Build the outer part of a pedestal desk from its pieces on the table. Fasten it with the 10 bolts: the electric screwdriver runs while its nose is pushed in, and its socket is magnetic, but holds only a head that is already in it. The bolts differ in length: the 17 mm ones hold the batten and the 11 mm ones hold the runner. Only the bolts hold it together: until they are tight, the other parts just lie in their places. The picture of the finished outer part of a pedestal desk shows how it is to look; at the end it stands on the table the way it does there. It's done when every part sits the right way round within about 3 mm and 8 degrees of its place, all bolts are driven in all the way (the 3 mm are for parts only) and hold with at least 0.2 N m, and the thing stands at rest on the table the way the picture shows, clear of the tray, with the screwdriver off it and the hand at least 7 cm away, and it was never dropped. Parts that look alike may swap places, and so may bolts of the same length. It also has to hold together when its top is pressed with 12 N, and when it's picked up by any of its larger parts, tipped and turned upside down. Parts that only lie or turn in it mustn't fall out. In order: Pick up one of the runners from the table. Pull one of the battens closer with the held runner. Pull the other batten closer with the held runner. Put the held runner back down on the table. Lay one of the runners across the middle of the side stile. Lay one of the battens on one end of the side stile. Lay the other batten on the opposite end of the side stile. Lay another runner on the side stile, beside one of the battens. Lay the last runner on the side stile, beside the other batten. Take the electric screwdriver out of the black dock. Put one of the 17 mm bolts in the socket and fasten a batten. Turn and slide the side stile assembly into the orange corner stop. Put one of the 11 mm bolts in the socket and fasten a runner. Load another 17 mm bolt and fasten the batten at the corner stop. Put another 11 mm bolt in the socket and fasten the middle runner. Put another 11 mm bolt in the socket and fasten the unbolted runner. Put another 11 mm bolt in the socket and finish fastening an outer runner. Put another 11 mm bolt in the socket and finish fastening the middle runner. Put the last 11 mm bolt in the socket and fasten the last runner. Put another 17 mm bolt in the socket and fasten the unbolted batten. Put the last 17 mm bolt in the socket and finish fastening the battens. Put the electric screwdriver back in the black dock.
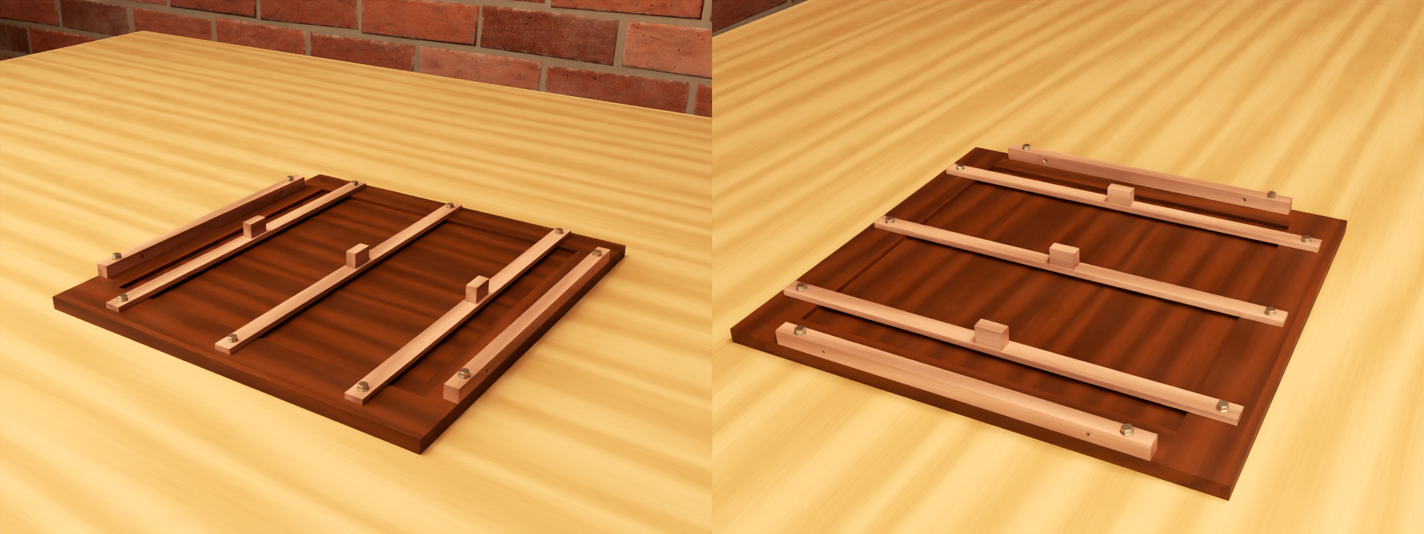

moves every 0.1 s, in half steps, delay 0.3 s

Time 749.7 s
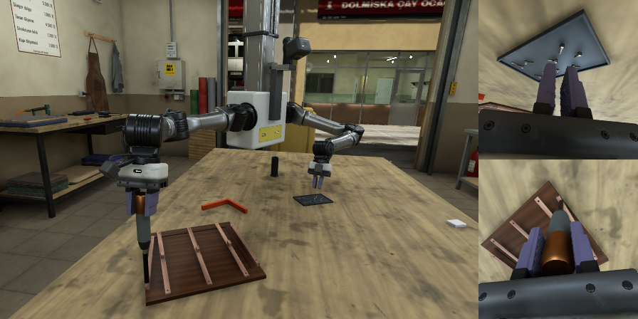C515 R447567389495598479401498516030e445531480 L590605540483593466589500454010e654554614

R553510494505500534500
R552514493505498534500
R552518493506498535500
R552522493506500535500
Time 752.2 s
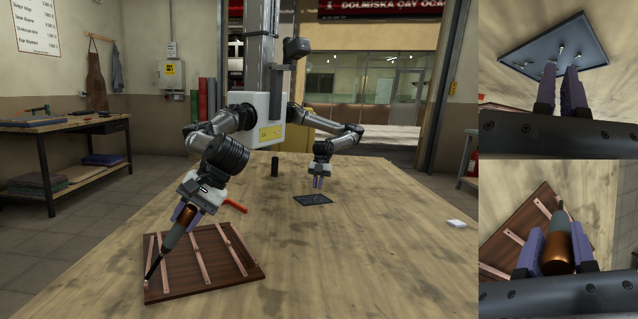C515 R469570386447584487415448513030e469537470 L590605540483593466589500455010e654554615

R551468529498504496500 L567488530512460511500
R569476540497506495500 L580492536513452512500
R582486546497506495500 L587496540515446513503
R590494553497506495500 L595500541516444512500
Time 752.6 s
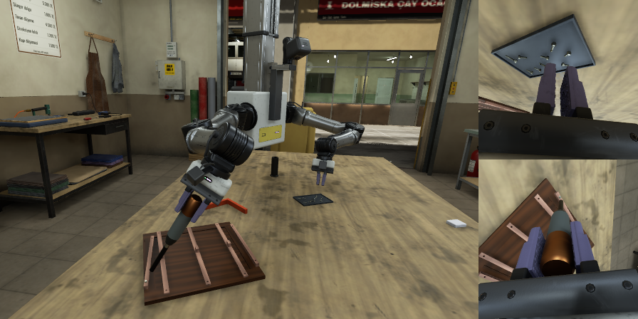C515 R474564388448585487415450515030e468536470 L597601543485593468595506470015e657552622

R594496557495506493500 L597504541516444512500e515486567
R594496559497508492500e505490497 L599506539515442510500
R593496564497508492500e505470497 L602506542515442510500
R589494565497508492500e505460497 L600504543515442510500
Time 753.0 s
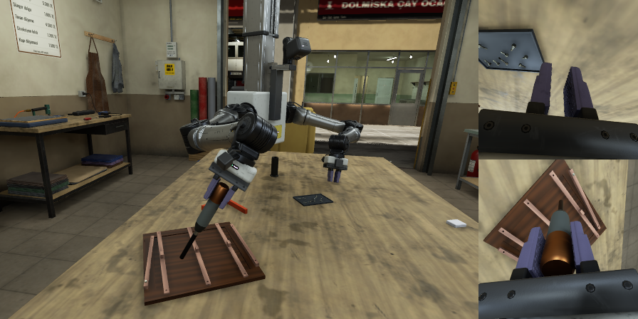C515 R491561398451586486413454520030e468538470 L616601551487595473598516509018e661551637

R589496568497508492500e511464496 L599504545515442508504e502494558
R585496570498508493500e517472493 L598506544515442508500
R582490570498508493500e521474494 L598502544513442506500
R581488572497508492500e524474494 L599498539512442505497e501488538
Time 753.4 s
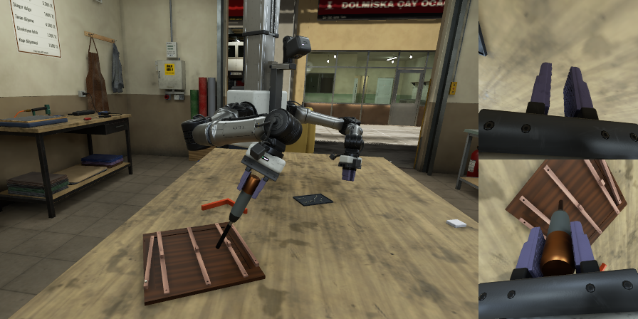C515 R510561411455588486412460526030e469531469 L636601560490597478584520550018e662548650

R582494573497508492500e529478494 L596502542512442505500
R577494576495508493500 L593502543512442505500
R576492578497508492500e535482494 L595498544511442502500
R574496579498508493500e534472495 L598504544511442502500
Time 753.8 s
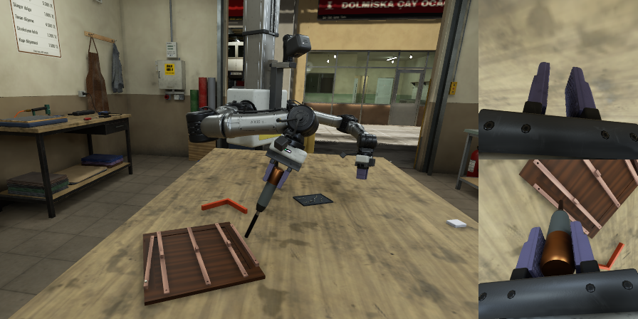C515 R527560426460590486412465532030e474527468 L657602569493598484555517581022e662547658

R570494584498508493500e537460498 L598502544511442502500
R566494588497508492500e535454499 L599500545510440501500e500492506
R561496591497508492500e536450502 L599504545511440499500
R559494593498508490500e540444503 L599502542510442498500
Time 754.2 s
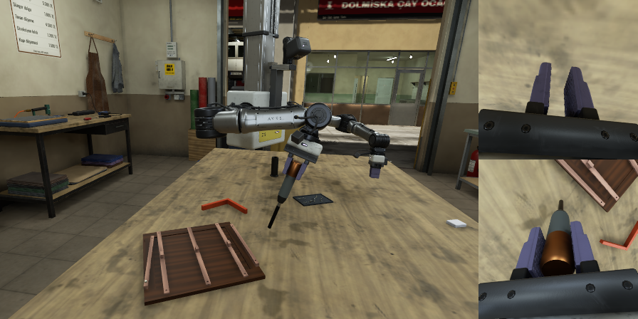C515 R542558442463592486412471537030e481521467 L677602578496599490516511598020e662545662

R555498594499510492500 L596506540510442498500
R551494596498510493500e547474501 L584500537507448498500
R549496599498508493500 L570504533505456497500
R544494598498508493500 L552504522505468497500
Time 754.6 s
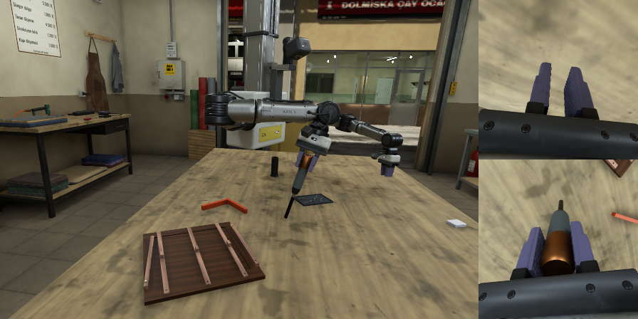C515 R554558460469594485412477543030e488512467 L697603587498600496474503597020e662544661

R541492598499508492500 L535502512504480498500
R539492598499508492500e554480508 L519500503501490499500
R536492601499508492500
R533492604498510493500
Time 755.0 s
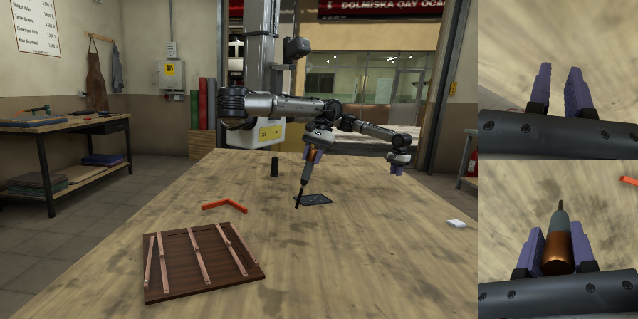C515 R564557480472595485414483548030e499510468 L711604593500600500447500585020e663545657

R531494607498510493500
R531496607499508492500e571476520
R526496609499508492500
R524494609499508492500 L500500500
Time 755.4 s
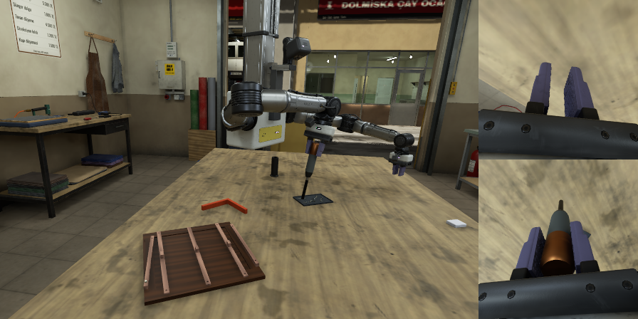C515 R571556501477596485417488554030e512506470 L712604594500600501445500584020e663545657

R518496609498508493500
R515496607498508493500e576472541
R511496608501508493500
R509496599501508493500
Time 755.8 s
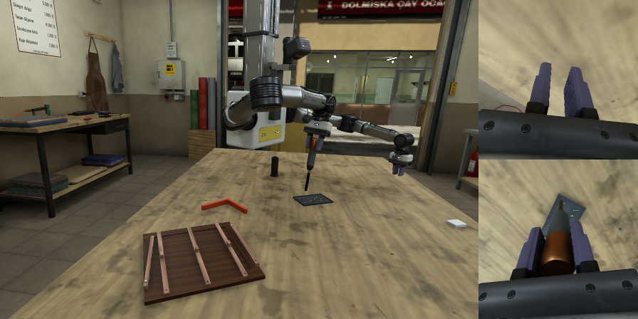C515 R576555523482597485419494559030e527501476 L712604594500600501445500584020e663545657

R506494583501506496500
R508494560500504497500
R507496538500502497500
R504496520
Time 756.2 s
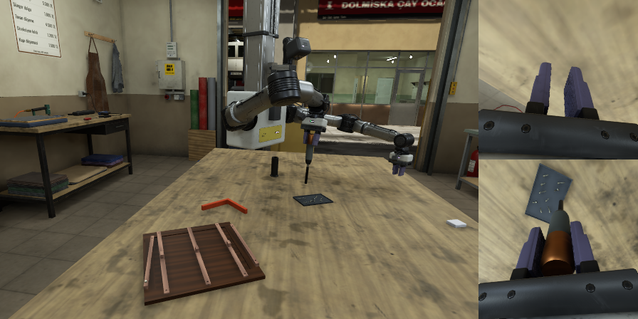C515 R578555543486598485422499563030e541496485 L712604594501600501445500584020e663545657

R501498508
hold
hold
hold
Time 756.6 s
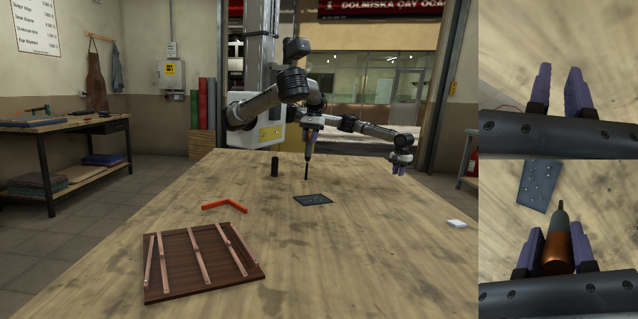C515 R579554551487598484423500564030e545495488 L712604594501600501445500584020e663545657

hold
B500500498
B500500492
B499500482
B499499471
B499499461
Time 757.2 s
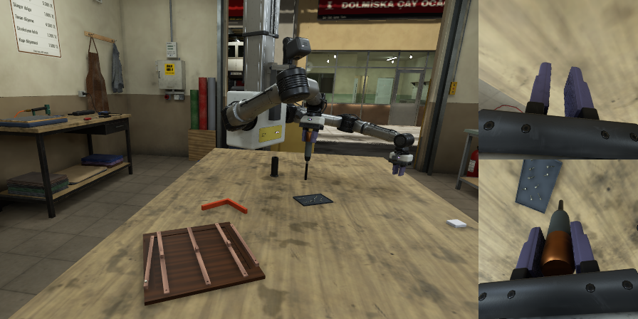C515 R579554551487598485423500564030e544495488 L712604593501600501446500584020e663545656

B498499452
B498499443
B498498436
B498498430
